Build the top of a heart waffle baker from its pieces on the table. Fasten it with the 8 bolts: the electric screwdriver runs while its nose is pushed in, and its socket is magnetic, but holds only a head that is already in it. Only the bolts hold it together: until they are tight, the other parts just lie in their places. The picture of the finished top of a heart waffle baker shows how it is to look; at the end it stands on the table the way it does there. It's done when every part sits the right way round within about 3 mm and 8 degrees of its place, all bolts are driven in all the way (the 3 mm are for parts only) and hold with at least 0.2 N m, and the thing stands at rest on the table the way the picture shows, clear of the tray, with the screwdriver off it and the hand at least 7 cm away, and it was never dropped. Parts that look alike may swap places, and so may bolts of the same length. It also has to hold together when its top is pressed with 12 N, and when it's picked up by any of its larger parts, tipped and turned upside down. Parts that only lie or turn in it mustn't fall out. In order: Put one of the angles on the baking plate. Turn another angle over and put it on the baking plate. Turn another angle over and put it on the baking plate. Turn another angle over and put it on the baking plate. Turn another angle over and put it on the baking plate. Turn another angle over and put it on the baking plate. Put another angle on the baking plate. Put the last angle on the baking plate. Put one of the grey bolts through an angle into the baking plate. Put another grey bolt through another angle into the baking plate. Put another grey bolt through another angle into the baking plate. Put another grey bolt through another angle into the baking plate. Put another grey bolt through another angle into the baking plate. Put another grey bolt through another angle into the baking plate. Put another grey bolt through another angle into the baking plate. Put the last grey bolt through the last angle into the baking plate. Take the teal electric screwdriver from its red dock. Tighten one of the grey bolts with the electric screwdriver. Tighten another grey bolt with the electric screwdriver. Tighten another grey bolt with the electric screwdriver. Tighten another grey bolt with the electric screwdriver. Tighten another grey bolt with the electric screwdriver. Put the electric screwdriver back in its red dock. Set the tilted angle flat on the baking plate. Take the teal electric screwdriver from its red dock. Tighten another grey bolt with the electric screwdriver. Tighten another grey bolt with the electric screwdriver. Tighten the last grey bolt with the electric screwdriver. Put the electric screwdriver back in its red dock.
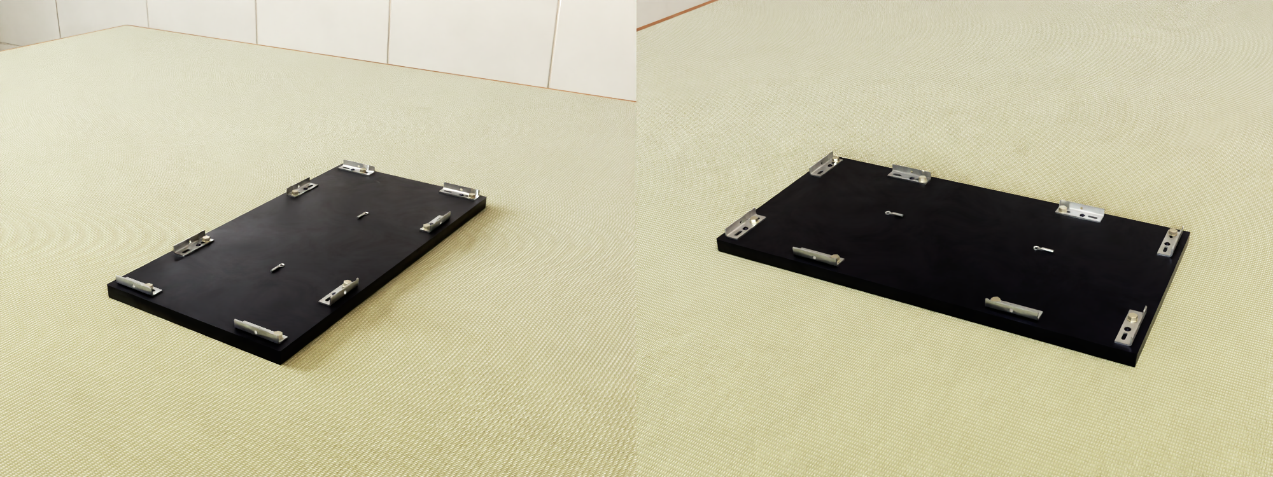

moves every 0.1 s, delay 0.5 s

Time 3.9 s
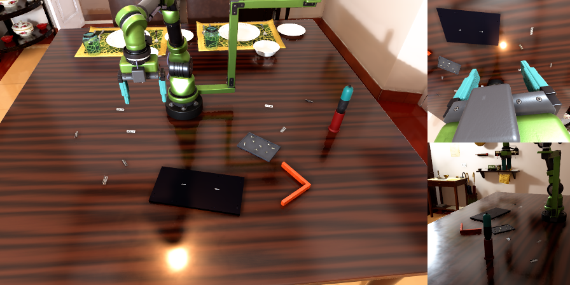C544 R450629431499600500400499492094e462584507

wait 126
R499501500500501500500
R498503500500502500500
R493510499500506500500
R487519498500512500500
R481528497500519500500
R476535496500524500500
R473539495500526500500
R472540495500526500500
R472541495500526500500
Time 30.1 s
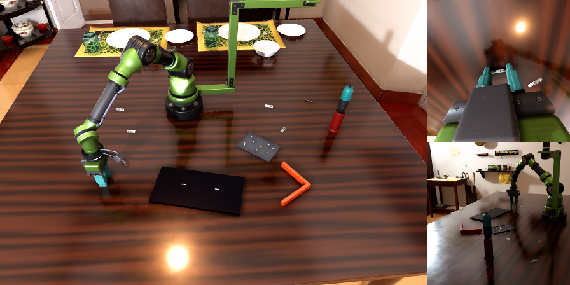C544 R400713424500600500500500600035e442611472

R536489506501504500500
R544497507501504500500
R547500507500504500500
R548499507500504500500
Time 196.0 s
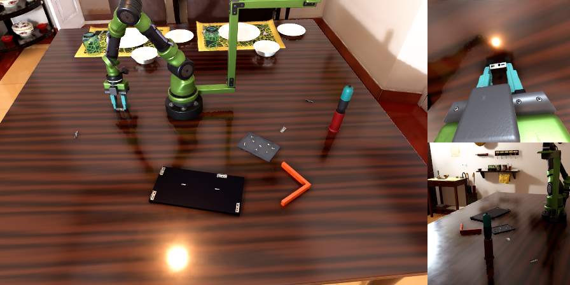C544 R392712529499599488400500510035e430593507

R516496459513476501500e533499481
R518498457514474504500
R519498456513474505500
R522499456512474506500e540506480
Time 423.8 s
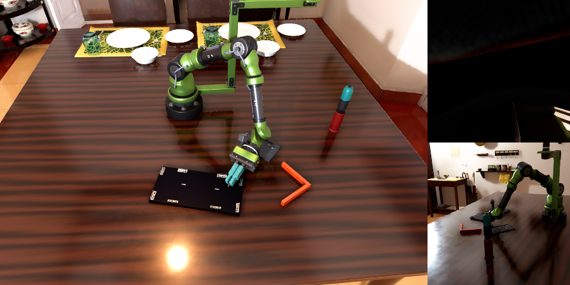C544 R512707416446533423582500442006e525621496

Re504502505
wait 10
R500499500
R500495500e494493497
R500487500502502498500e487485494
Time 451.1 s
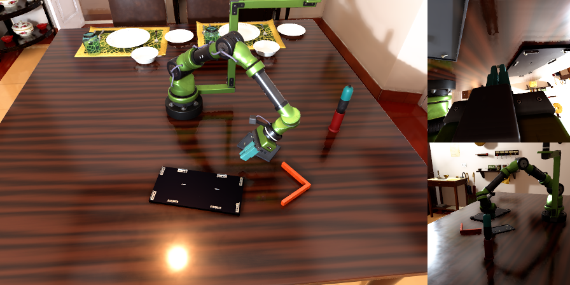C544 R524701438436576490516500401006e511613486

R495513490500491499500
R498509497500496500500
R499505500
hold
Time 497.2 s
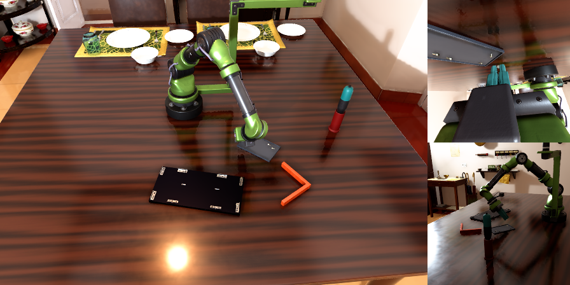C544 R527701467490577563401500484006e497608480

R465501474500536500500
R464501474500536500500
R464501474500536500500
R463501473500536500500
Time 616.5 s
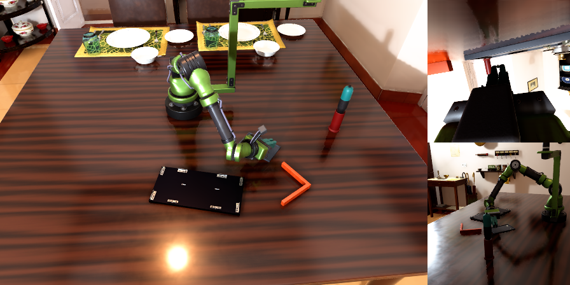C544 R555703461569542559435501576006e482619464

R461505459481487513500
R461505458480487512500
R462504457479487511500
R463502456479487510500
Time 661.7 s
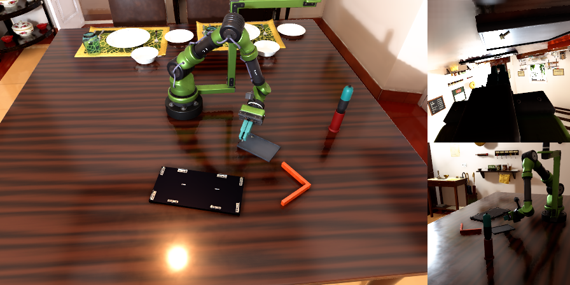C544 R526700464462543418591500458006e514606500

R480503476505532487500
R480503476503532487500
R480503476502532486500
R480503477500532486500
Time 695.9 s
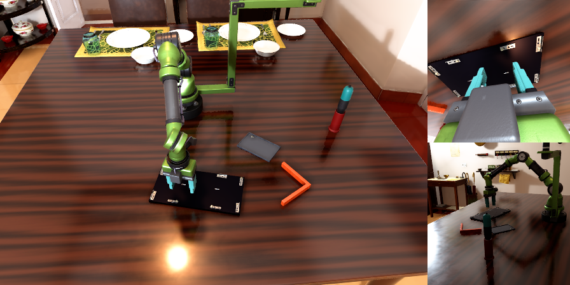C544 R475699407502600509404500527061e465607471

R545497535523520481495
R543498540518521482500
R538501541511522487495
R532504541506521493500
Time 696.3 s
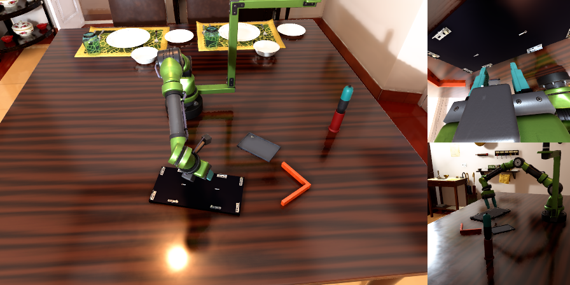C544 R490697419524586544412500547051e465617463

R528506542503520496495
R525508543501519498500
R524508542500519499495
R524507541500519499500
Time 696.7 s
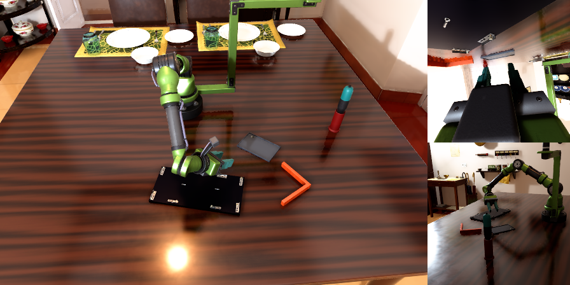C544 R512695436564550558433500574041e461619462

R522507540501518499500
R520506539501516499500
R516506531500513499500
R511508522500510500500
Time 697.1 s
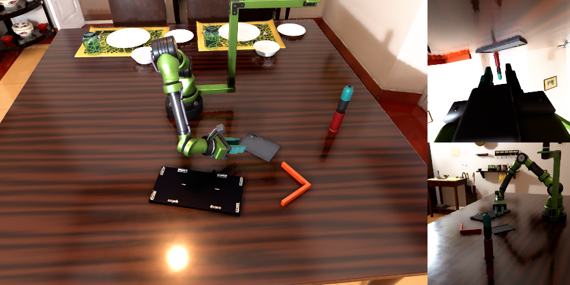C544 R525697453582540541455500589031e462608470

R506508512
R502507504500502500500
R501504501
hold
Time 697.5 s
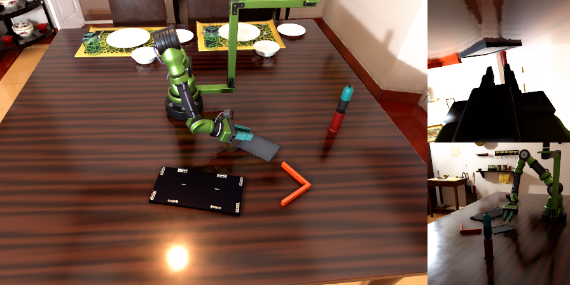C544 R535700471591538517482500598026e463604474

hold
hold
hold
hold
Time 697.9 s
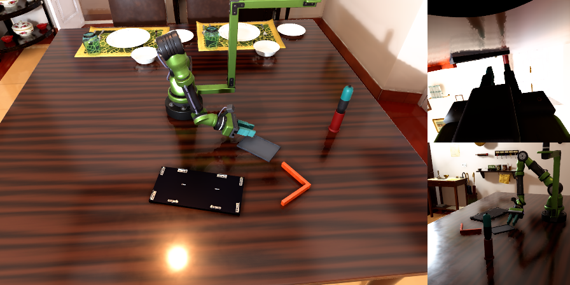C544 R539704479592538505494500600026e465607471

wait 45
R500501500500501500495
R500502499500503500500
R500504499500505500500
R500504499500506500495
R500503499500505500500
R500503499500503500495
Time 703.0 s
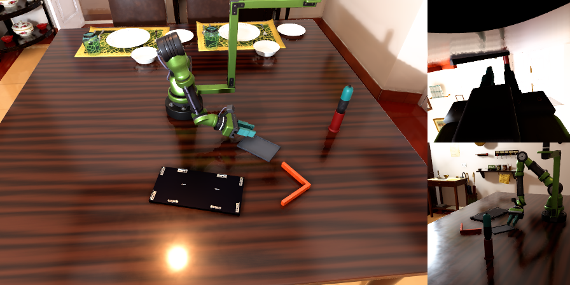C544 R539704480592538505494500600026e466608470

R500503500
hold
hold
hold
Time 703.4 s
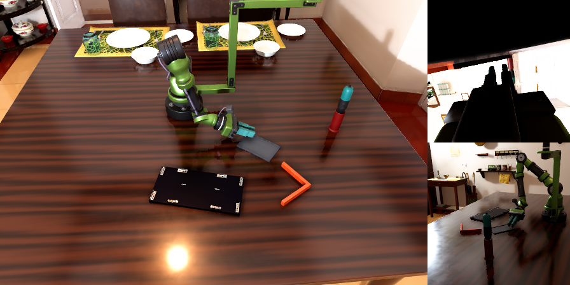C544 R539706479593538499501500600016e466609469

R500501500
R500502500
R500502500
R500502500
R500502500
R500502500
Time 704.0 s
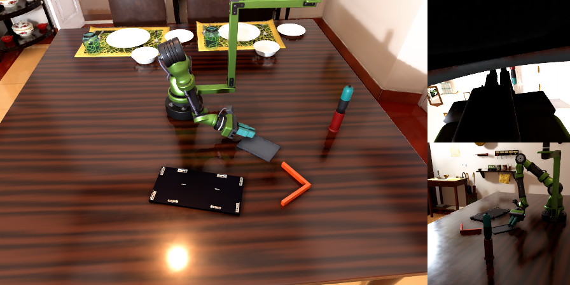C544 R539707479593538497503500600011e467611468

R500502500
R500502500
R500502500
hold
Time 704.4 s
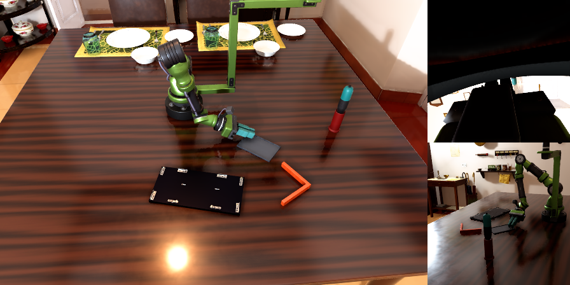C544 R539707479593538497503500600011e467612467

R500501500
R500502500
hold
R500501500
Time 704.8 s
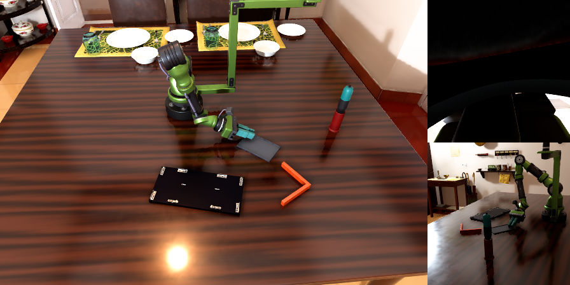C544 R539708479593538497503500600011e467613466

hold
hold
hold
Re525494506
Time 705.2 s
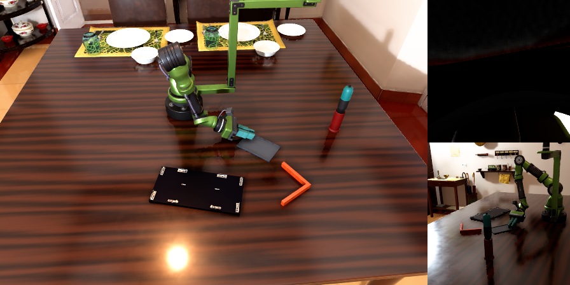C544 R539709479593538497503500600011e467613466

hold
R501502500
hold
R500503500
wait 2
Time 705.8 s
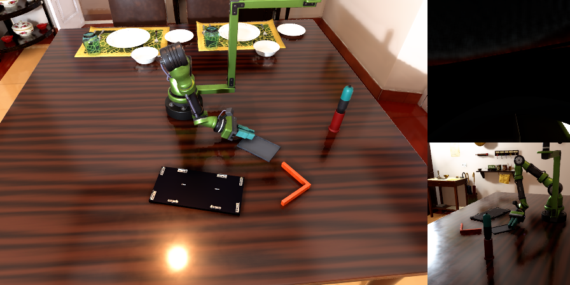C544 R539709479593537497503500600011e471613467

hold
hold
hold
hold
hold
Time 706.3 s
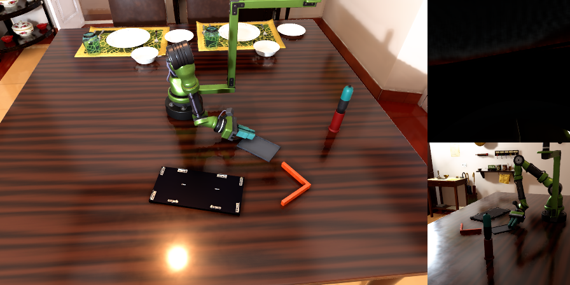C544 R540709479593537497503500600011e473612467

R499502500
hold
hold
R500501500
R500501500500500501497
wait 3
R499501500500500500497
hold
hold
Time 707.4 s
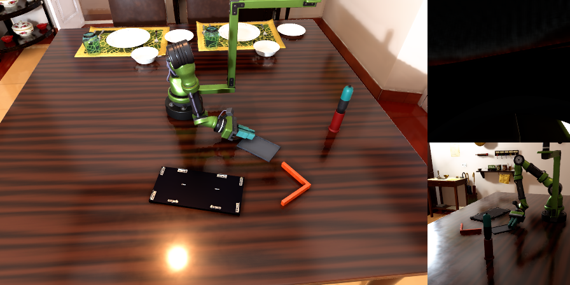C544 R540709479593537497504500600011e473612467

R500501500
hold
hold
hold
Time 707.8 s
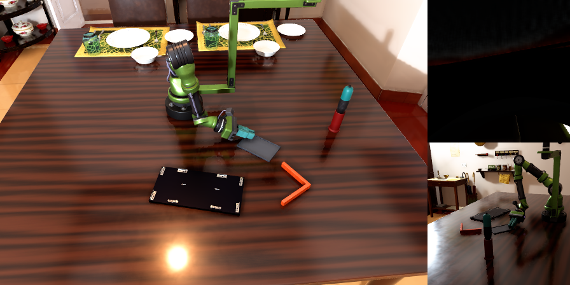C544 R539709479593537497503500600006e473612467

Re514497505
hold
hold
hold
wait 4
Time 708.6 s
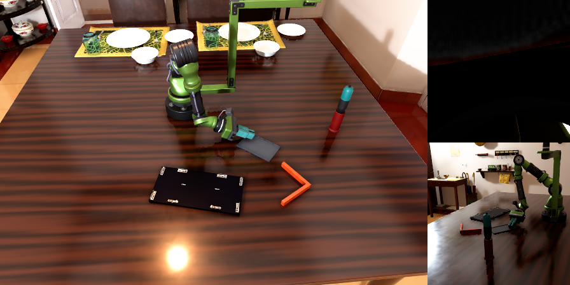C544 R539709479593537497503500600006e476611468

hold
R500499500
R500497499
R500489498500500501500
R499482496500499502500
R497481489500498506500
R494483479500497511500
R490489469500495515500
R486497462500494519500
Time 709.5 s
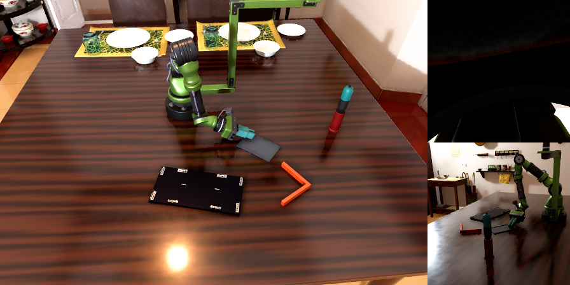C544 R539708479593538497503500600006e476611469

R484502457500494522500
R484503454499495523500
R482504454498496523500
R480504456498498523500
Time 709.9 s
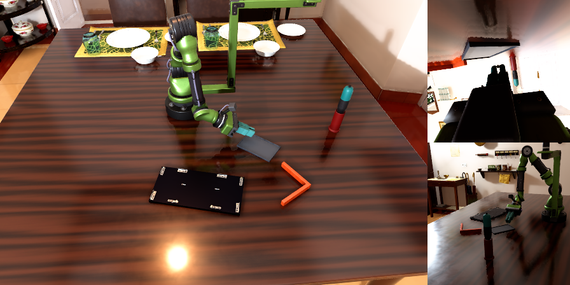C544 R538701474589546499501500600006e475598482

R476504462499506522500
R471504469500515521500
R467503477501524517500
R466502485501531514500
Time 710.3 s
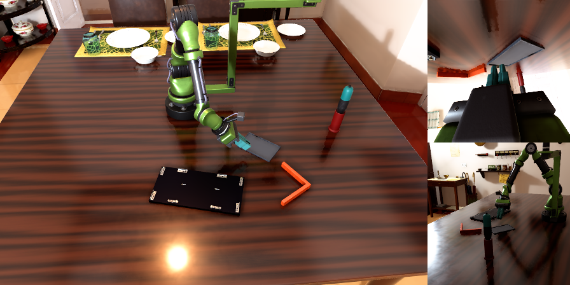C544 R530701452566575506490500600006e476593489

R465501491503534512500
R465500494504536510500
R465500495505536509500
R465501496506536508500
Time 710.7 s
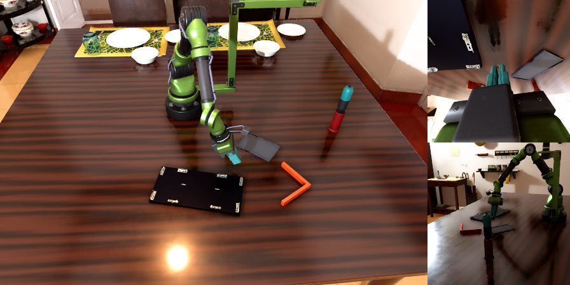C544 R518702436539592499504500600006e483594490

R466502497507536507500
R467502498508536506500
R468501498509536505500
R469500498510535504500
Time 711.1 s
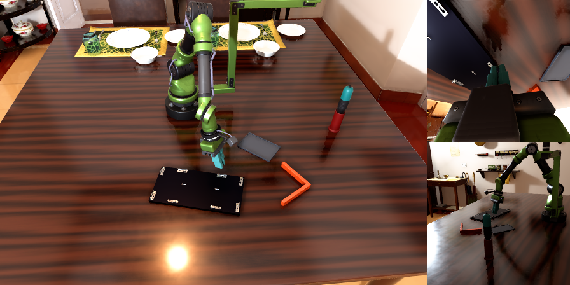C544 R503702432518598488554500584006e488593495

R471500498509533502500
R473501498509531501500
R479506498507525500500
R486511498504517500500
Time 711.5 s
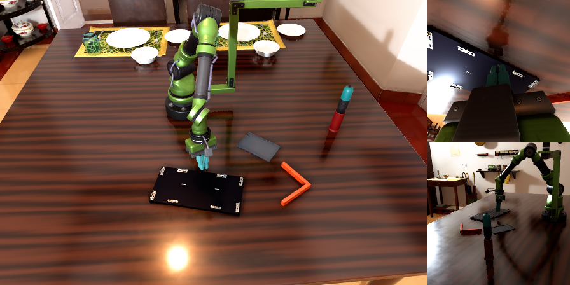C544 R487703430503600494590500543006e494595494

R493511499502509500500
R497508499
R499505499
hold
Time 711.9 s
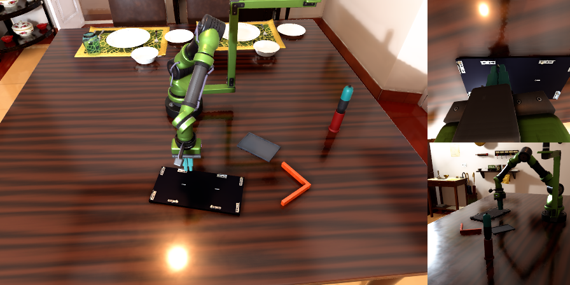C544 R476703430500600506600500499006e497601487

hold
hold
hold
hold
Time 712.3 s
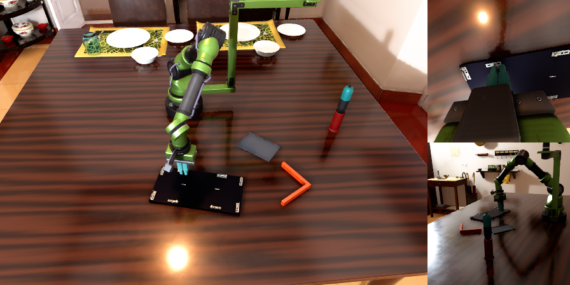C544 R472707429501599510598500483006e497606482

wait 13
R501500500
R502501500
R502502501
R501503501
R501503500
R500503500
R500503500
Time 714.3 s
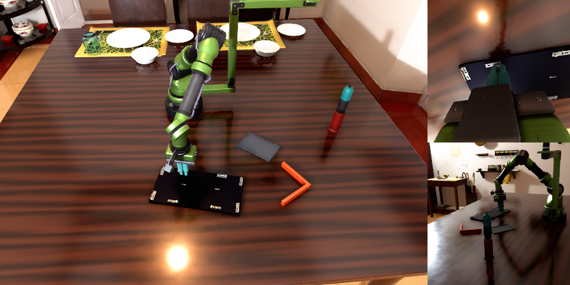C544 R472707429501600510599500483006e497606482

R499504500
hold
R499503500
hold
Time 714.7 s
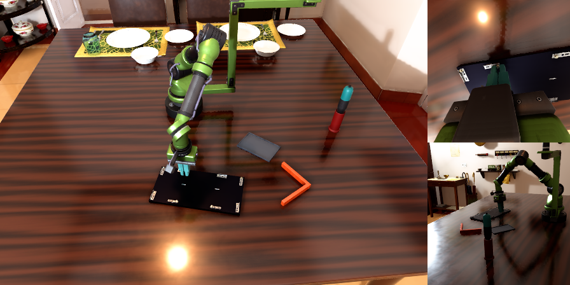C544 R473709429501600510599500483006e498606482

hold
R499502500
hold
hold
R500503500
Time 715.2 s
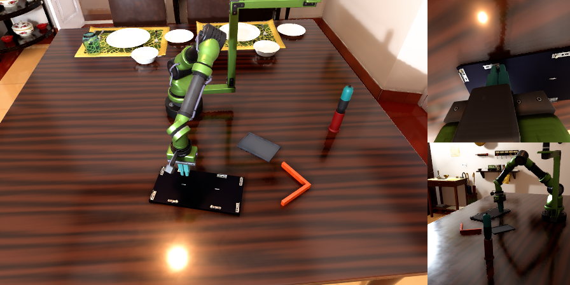C544 R473709429502599510599500483006e497606481

hold
hold
hold
hold
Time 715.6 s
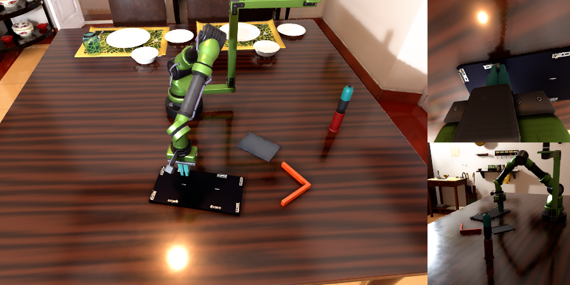C544 R473709429502599510599500483006e497606481

hold
Re507506499
R499501500
R498498500500500500500
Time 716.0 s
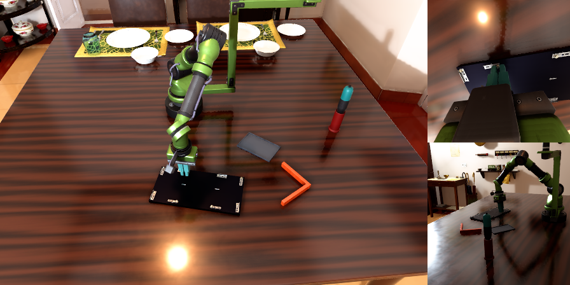C544 R473709429501599510599500483006e497606481

R498496500
hold
hold
hold
hold
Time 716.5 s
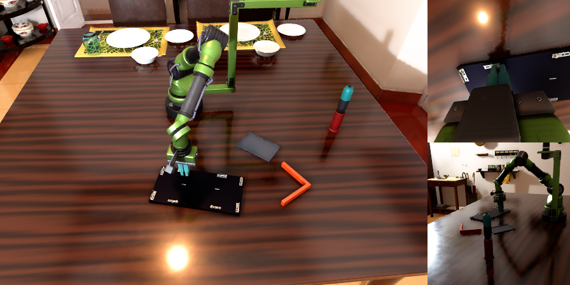C544 R473709429501599510599500483006e499608481

hold
R501500499
R501501499
R501503500
R500503500
R500502500
R500502500
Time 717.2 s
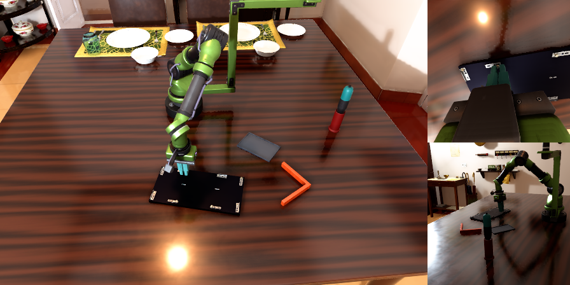C544 R472708429501599510599500483006e499607482

R500502500
R500502500
R500502500
R500502500
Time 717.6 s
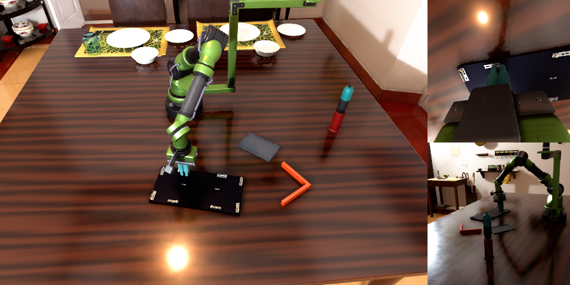C544 R473709429501599510599500483006e499608481

R500502500
R500503500
hold
hold
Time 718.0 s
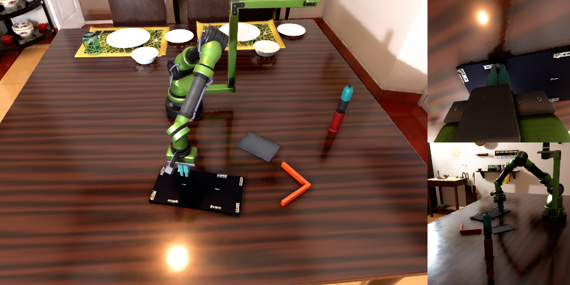C544 R473709429501599510599500483006e499608481

R500502499
hold
hold
hold
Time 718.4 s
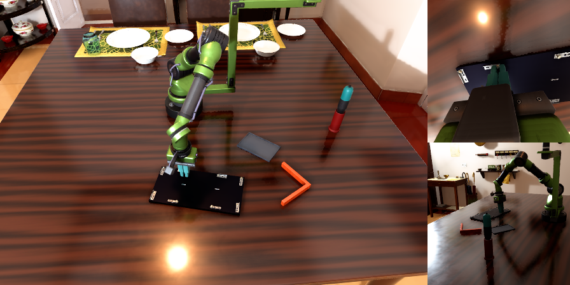C544 R473710429502599511599500483006e499608481

hold
hold
Re504503500
R500501499
hold
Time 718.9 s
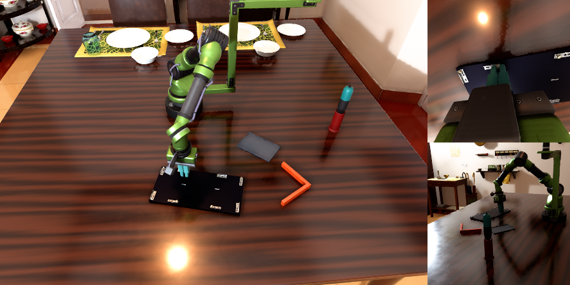C544 R473710429502599511599500483006e499608480

R500501499499500500504
hold
R500500499
R500499499
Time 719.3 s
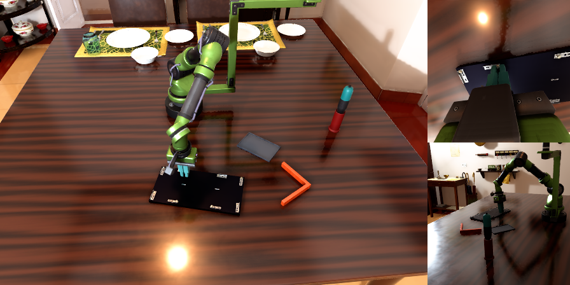C544 R473710429502599511599500483006e500609480

R500498500500500500540
R499496500500500500540
R499496499500500500540
R500498499500500500540
R500499500500500500540
hold
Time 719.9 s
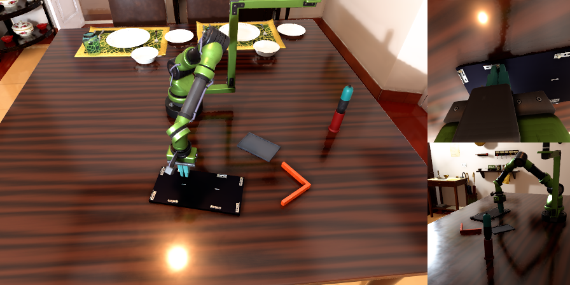C544 R473710429502599510599500483006e500609481

hold
hold
hold
hold
